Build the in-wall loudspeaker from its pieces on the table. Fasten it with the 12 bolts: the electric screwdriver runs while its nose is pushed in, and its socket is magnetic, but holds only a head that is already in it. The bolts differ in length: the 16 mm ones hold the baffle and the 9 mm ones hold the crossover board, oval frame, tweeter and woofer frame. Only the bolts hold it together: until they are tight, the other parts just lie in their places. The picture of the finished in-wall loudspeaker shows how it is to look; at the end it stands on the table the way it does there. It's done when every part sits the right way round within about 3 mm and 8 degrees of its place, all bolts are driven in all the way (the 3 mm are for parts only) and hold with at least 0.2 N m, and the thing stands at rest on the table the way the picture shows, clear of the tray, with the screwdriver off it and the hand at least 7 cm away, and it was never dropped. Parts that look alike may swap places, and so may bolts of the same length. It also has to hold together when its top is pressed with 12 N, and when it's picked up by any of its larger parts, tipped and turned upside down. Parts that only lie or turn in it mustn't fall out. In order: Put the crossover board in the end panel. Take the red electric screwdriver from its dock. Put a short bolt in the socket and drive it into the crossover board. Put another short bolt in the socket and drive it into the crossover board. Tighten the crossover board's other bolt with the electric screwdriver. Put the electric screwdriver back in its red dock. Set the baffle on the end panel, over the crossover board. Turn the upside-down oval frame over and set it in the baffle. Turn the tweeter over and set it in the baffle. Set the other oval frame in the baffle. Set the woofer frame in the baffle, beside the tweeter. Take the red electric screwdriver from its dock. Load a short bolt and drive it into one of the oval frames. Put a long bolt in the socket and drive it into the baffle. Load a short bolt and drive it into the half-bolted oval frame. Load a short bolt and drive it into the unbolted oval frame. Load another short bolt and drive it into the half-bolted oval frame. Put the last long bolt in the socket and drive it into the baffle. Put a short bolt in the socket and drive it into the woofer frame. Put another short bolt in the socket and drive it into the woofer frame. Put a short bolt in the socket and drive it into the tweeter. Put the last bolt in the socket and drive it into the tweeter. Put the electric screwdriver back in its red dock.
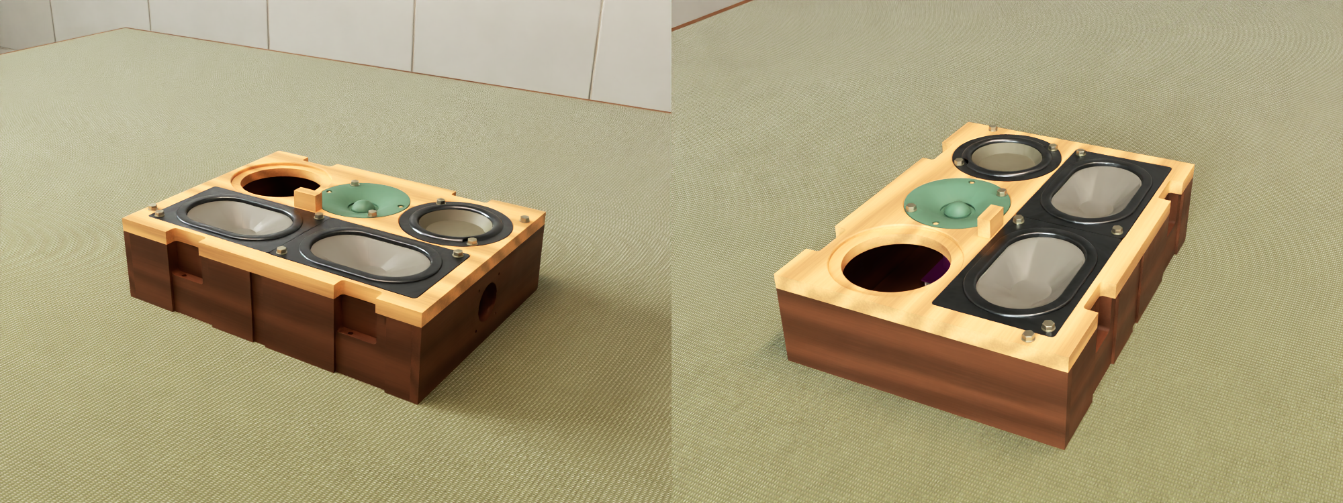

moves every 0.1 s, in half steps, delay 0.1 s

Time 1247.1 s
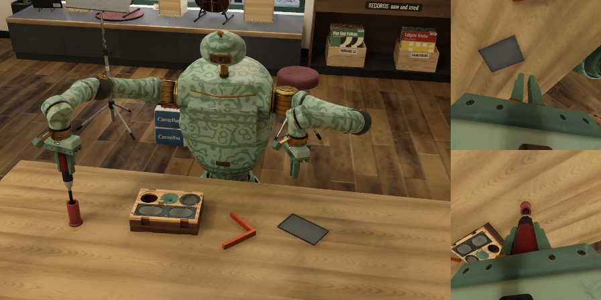C530 R371723591500600502407499537032e388676661 L559732605499600501471499596010e619698641

R504552502
R503534504
R502516505
hold
hold
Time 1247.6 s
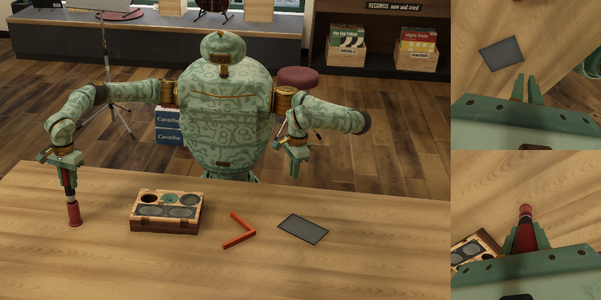C530 R371735591500600501407499537032e384682663 L559732605499600501471499596010e619698641

R500496500
hold
hold
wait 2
R501500503
R501504503
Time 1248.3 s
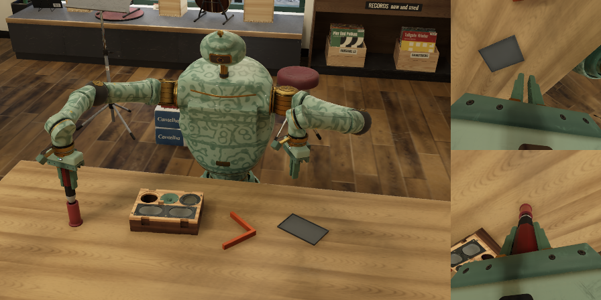C530 R371736591500600501407499537032e384682663 L559732605499600501471499596010e619698641

R499508502
R500508500
R502506501
R501504503
R501502503
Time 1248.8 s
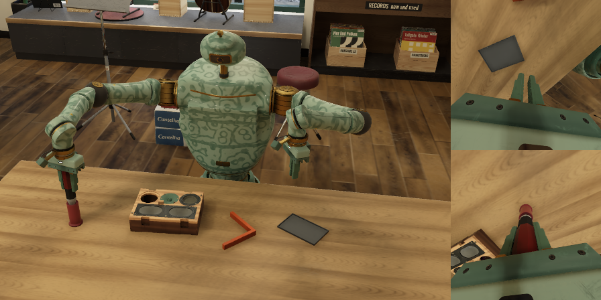C530 R371738591500600501407499537032e384683663 L559732605499600501471499596010e619698641

R501502503
R501502503
R499502502
R499502502
R499504502
hold
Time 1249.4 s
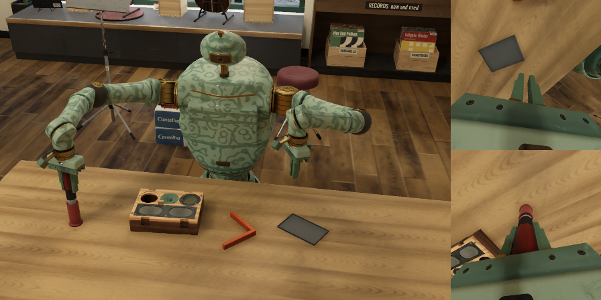C530 R371739591500600501407499537032e384684663 L559732605499600501471499596010e619698641

R500498500
hold
hold
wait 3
R499500502498500499533
hold
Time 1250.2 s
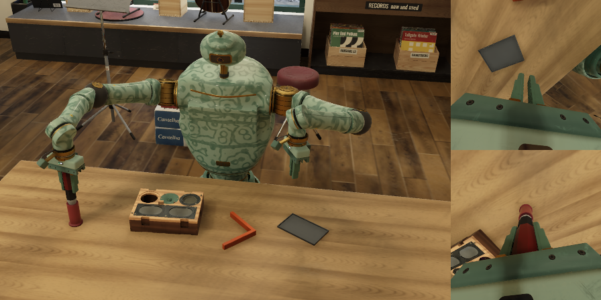C530 R371739591500600501407500537036e384684663 L559732605499600501471499596010e619698641

R499500502500500500500
R502498501
hold
hold
hold
R499488502
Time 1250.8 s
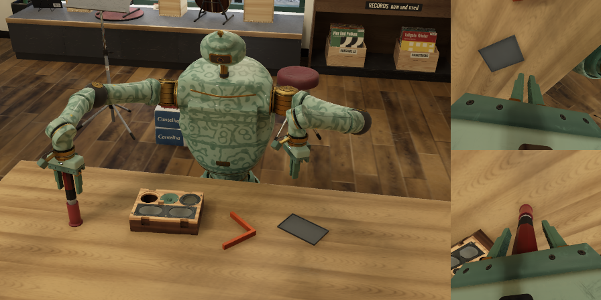C530 R371739591500600501407499537065e384684663 L559732605499600501471499596010e619698641

R499474502
R500450500
R500428500
R501414498
R501414498
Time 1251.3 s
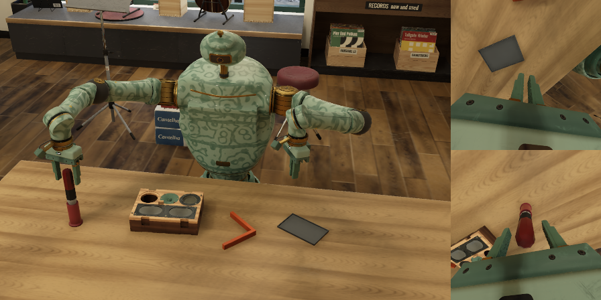C530 R371728591500600501407500537065e386680663 L559732605499600501471499596010e619698641

R502430501
R501450503
R498474504
R499488502
hold
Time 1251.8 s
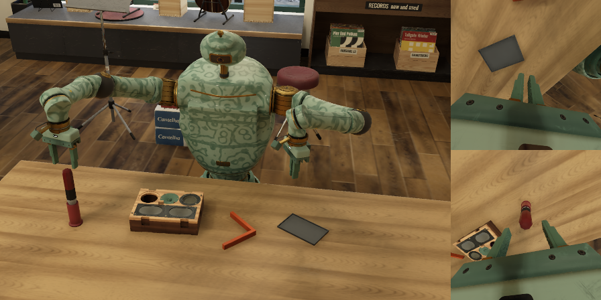C530 R371714591500600501407500537065e392673660 L559732605499600501471499596010e619698641

hold
hold
hold
hold
hold
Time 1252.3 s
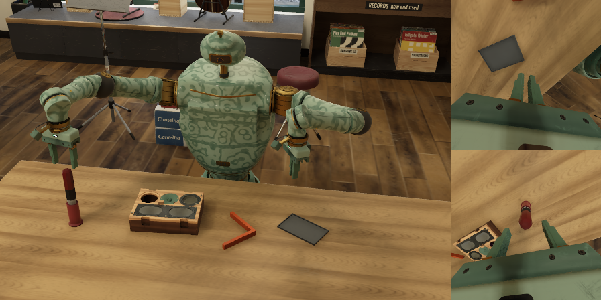C530 R371714591500600501407499537065e392673660 L559732605499600501471499596010e619698641

hold
hold
hold
hold
hold
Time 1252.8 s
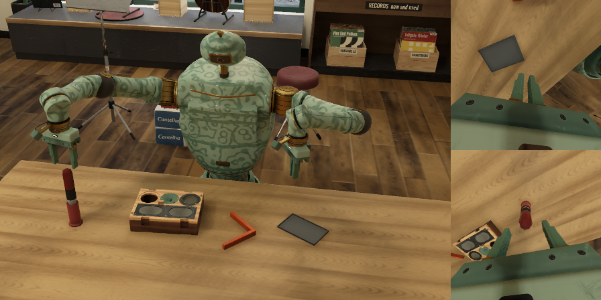C530 R371714591500600501407499537065e392673660 L559732605499600501471499596010e619698641

done
